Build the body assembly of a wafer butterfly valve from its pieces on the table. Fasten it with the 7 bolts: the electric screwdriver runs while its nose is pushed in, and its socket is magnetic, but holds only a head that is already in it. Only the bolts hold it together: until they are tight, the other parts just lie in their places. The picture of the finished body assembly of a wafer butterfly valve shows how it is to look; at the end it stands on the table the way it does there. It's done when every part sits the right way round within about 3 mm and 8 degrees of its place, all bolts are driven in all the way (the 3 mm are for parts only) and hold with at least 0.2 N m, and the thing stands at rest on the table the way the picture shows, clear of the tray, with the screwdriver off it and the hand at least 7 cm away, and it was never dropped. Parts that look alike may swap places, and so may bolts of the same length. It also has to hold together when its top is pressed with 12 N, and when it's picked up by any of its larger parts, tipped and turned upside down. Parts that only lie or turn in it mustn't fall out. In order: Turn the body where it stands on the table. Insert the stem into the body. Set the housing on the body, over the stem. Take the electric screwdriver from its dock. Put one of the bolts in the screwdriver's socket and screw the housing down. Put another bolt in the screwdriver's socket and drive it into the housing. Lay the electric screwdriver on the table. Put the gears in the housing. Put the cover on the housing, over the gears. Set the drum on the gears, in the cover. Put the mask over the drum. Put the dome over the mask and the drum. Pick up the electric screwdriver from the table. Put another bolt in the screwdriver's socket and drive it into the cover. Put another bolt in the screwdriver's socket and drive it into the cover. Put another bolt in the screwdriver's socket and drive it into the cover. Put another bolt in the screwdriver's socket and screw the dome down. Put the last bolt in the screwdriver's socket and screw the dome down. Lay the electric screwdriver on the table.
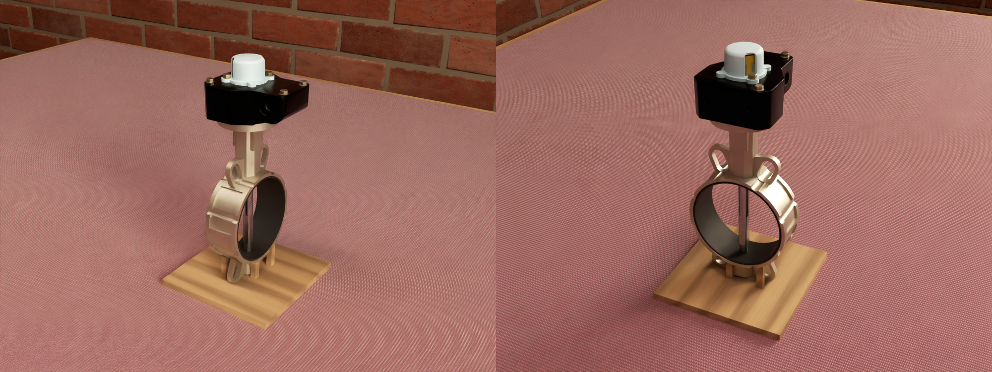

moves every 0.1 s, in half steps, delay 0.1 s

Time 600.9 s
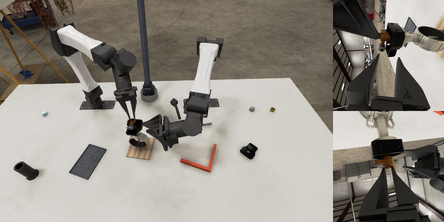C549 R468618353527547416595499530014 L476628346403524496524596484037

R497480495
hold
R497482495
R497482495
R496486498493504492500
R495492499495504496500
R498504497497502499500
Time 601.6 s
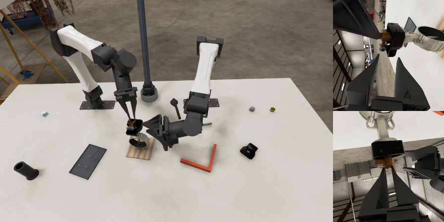C549 R468619353527547416595499530014 L476628346403524496524596484037

R501516495499504503500
R508508490497504499500
R513494487496502498500
R516490488497502495500
R519490489
hold
R516486492496500493500
R504484495496500493500
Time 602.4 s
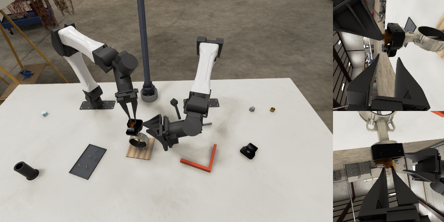C549 R469620353526547416595499530014 L476628346403524496524596484037

R492488495497500495500
R491488496
R492490498498498497500
R497494499503498498500
R504500500509498499500
R506502499513500502500
R506502499515500505500
R506502499516502507500
R503502498517504506500
R503502498516506504500
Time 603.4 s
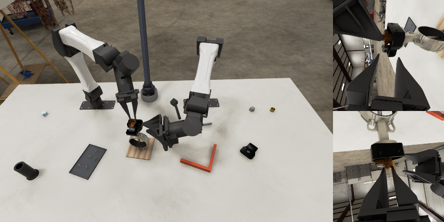C549 R469621352525552418595501530014 L476628346403524496524596483037

R503502498516504504500
R502498499511498503500
R498494501504492502500
R497494502
R496494505
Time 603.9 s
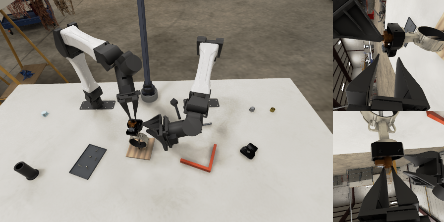C549 R469621352523556421596502529014 L476628346403524496524596483037

hold
R495494503501496497500
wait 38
R497492502500496496500
R499486498497494495500
R500484496496490493500
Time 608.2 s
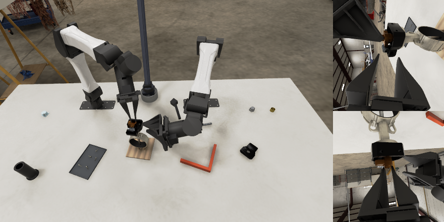C549 R469621352524557421595503531014 L476628346403523496524596483037

R500484496494488494500
R500484496494486494500
R500484496494484494500
R501484497494486494500
R499484498496488493500
